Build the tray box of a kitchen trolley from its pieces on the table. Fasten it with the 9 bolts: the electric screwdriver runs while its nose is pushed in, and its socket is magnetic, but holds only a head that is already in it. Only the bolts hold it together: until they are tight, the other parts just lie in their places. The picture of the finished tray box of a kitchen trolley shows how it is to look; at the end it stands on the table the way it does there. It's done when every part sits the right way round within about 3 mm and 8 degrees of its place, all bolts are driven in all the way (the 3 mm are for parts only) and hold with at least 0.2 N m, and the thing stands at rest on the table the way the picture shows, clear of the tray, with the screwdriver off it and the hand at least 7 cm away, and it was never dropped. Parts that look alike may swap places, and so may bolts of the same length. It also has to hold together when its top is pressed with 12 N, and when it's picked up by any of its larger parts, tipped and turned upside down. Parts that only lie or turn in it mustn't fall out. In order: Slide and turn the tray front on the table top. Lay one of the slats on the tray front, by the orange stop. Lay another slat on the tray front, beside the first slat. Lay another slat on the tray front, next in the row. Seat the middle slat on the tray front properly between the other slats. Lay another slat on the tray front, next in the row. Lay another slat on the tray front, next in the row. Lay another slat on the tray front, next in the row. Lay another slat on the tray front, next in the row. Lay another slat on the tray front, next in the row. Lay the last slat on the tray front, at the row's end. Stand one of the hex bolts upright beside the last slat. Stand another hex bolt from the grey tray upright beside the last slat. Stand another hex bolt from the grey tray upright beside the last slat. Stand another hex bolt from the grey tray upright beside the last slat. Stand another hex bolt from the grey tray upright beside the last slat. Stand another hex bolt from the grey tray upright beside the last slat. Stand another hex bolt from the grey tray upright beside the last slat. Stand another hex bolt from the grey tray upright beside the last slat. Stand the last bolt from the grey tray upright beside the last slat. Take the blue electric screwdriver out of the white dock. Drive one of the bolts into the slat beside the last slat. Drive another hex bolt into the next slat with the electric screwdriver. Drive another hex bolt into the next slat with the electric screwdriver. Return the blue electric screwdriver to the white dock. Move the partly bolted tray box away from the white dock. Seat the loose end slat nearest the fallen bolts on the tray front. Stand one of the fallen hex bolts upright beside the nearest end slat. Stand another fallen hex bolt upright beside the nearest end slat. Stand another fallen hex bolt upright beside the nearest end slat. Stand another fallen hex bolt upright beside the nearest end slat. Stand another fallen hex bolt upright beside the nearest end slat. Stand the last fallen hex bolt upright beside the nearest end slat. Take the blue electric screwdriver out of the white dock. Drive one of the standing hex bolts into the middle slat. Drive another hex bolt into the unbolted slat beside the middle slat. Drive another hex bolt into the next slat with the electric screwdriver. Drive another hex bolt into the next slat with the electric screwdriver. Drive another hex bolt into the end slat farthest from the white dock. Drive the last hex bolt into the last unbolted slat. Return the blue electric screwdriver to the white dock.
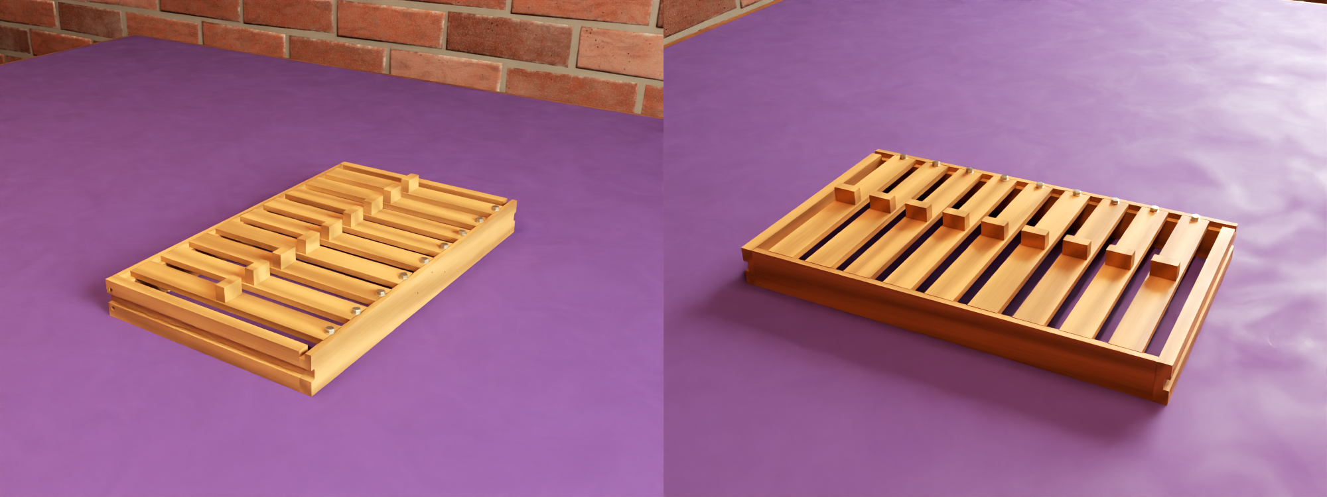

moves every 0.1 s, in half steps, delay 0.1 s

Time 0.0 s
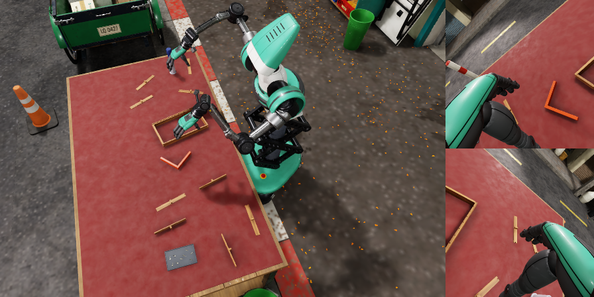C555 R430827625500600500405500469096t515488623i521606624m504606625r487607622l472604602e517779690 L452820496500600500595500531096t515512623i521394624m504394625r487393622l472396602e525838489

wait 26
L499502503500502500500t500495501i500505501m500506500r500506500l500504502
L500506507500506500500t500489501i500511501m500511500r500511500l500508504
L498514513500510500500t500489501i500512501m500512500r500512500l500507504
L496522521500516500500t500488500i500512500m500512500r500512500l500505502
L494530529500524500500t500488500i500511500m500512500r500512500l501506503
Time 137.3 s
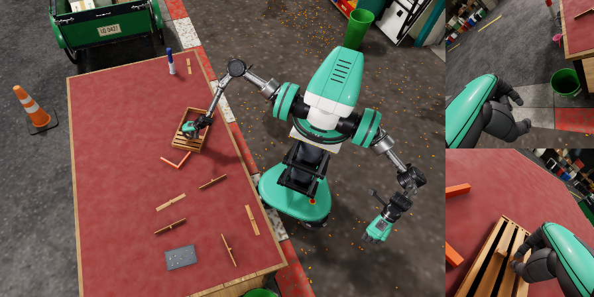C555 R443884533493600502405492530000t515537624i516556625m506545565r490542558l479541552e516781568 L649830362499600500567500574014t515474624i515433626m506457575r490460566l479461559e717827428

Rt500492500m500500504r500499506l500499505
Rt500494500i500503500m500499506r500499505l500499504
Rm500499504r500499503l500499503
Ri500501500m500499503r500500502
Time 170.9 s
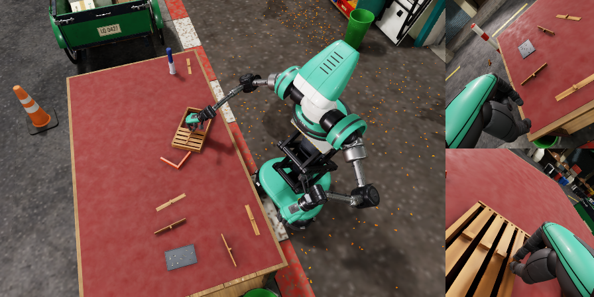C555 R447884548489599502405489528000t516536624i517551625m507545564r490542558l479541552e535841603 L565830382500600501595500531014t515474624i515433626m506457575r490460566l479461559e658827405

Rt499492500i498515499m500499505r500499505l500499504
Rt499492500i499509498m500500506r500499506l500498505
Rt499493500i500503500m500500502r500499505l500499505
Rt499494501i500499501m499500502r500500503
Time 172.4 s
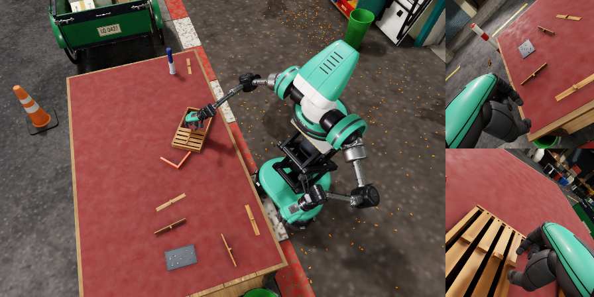C555 R447879548489599502405489528019t514521625i515566626m506544574r490540566l479539559e535840603 L565830382500600501595500531014t515474624i515433626m506457575r490460566l479461559e658827405

R500436500
R500450500
R501472502
R501488502
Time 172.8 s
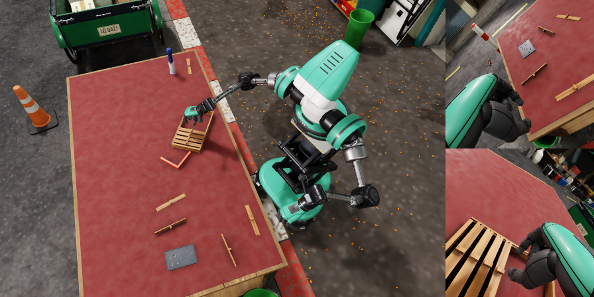C555 R447867548489599502405489528015t515525625i515567626m506544574r490540566l479539559e533837603 L565830382500600501595500531014t515474624i515433626m506457575r490460566l479461559e658827405

R500498500
hold
hold
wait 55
B500499503
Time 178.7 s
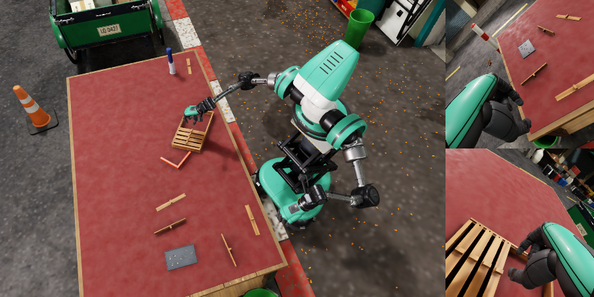C555 R447867548489599502405489528015t515526625i515567626m506544574r490540566l479539559e533837603 L565830382500600501595500531014t515474624i515433626m506457575r490460566l479461559e658827405

B500495510
B500488521
B501482533
B502477544
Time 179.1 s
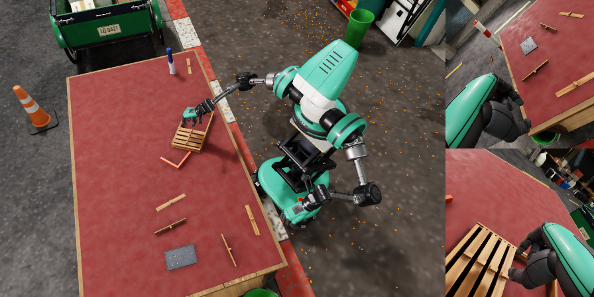C555 R445866542489599502403489523015t515526625i515567626m506544574r490540566l479539559e529837602 L571830382499600501594500535014t515474624i515433626m506457575r490460566l479461559e660827408

B502472553
B502468561
B503464568
B504461574
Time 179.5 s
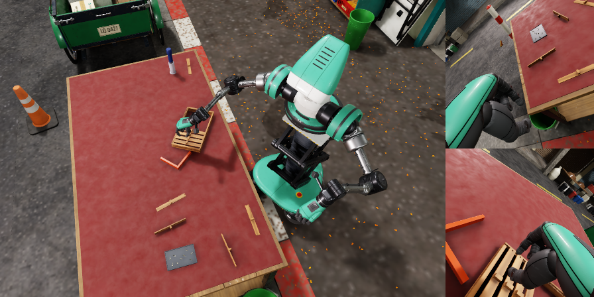C555 R437866521489599500401489507015t515526625i515567626m506544574r490540566l479539559e512837595 L588830384499600501587500550014t515474624i515433626m506457575r490460566l479461559e671827423

B504460577
B504459579
B504459579
B504460576
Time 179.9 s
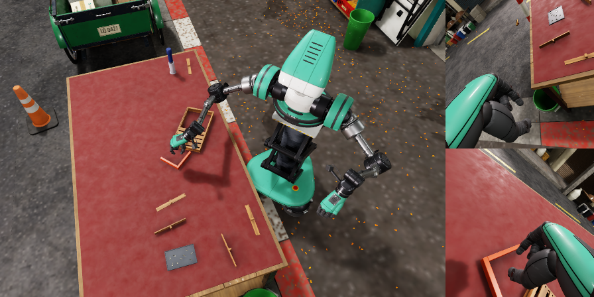C555 R433867489489599497402489484015t515526625i515567626m506544574r490540566l479539559e489837579 L611830391499600500573500569014t515474624i515433626m506457575r490460566l479461559e683827448

B503462572
B503465567
B503469560
B502473551
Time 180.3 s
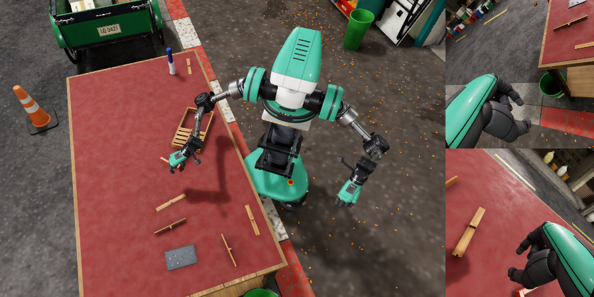C555 R435867461490599495408489463015t515526625i515567626m506544574r490540566l479539559e471837559 L630830402499600500557500582014t515474624i515433626m506457575r490460566l479461559e689827474

B501478542
B501484531
B501490520
hold
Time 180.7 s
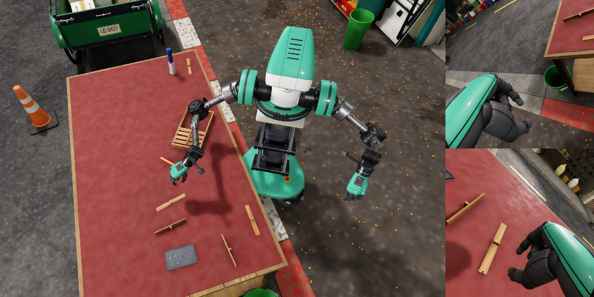C555 R439867446491599494412489453015t515526625i515567626m506544574r490540566l479539559e462837545 L639830410499600500547500588014t515474624i515433626m506457575r490460566l479461559e690827490

hold
hold
hold
hold
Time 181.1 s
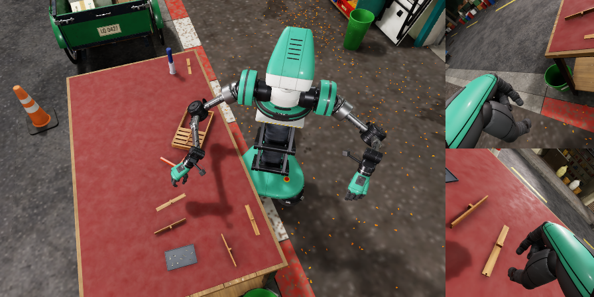C555 R440866444491599494413489452015t515526625i515567626m506544574r490540566l479539559e461837544 L640830410499600500546500589014t515474624i515433626m506457575r490460566l479461559e690827491

hold
hold
hold
hold
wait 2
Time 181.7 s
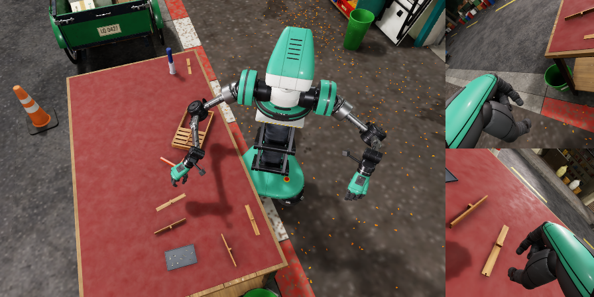C555 R439867444491599494413489452015t515526625i515567626m506544574r490540566l479539559e461837544 L640830410499600500546500589014t515474624i515433626m506457575r490460566l479461559e689827491

R495502496
R483506482502498499500
R467512466502496496500
R450516450502494496500
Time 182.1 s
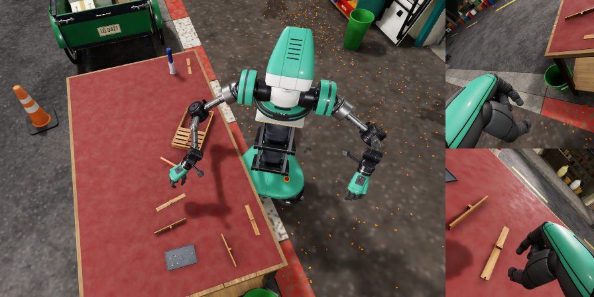C555 R437867442491599494413490451015t515526625i515567626m506544574r490540566l479539559e462837542 L640830410499600500546500589014t515474624i515433626m506457575r490460566l479461559e690827491

R445518444502494496500
R454516453502494496500
R469510467
R485504486500498500500
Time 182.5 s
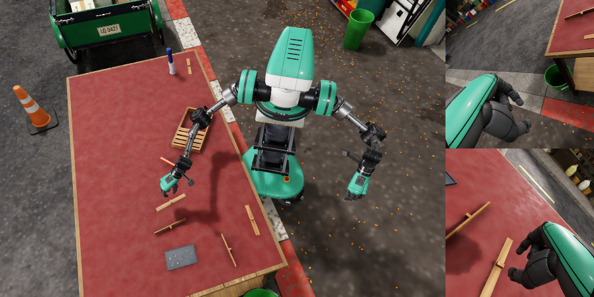C555 R427871431495600497415495448015t515526625i515567626m506544574r490540566l479539559e466837530 L640830410499600500546500589014t515474624i515433626m506457575r490460566l479461559e689827491

hold
hold
hold
hold
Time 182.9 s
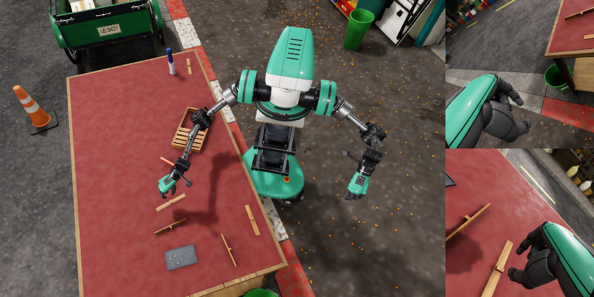C555 R426872430495600497415494447015t515526625i515567626m506544574r490540566l479539559e467837528 L640830410499600500546500589014t515474624i515433626m506457575r490460566l479461559e690827491

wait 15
R500502500t500503500i500499500
R500512500
R498528501500502500500
R498546501498504501500
R498556501498504501500
